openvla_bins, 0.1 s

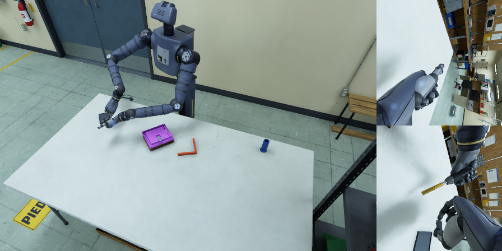R -586 -70 1752, -50 59 64, -7 71 -70, 0, tips 18 37 106, 19 53 108, 6 45 63, -10 43 56, -22 42 51. L -601 -43 1579, -94 -33 8, 33 -94 -3, 0, tips 65 -95 80, 22 -32 66, 5 -29 62, -11 -29 62, -28 -38 71. Base. Camera 2042, 0 -70 -71

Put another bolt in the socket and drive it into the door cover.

128 128 128 128 128 128 0 128 128 128 128 128 128 128 128 128 128 128 128 128 128 128 128 128 128 128 128 128 0 128 128 128 128 128 128 128 128 128 128 128 128 128 128 128 128 128 128
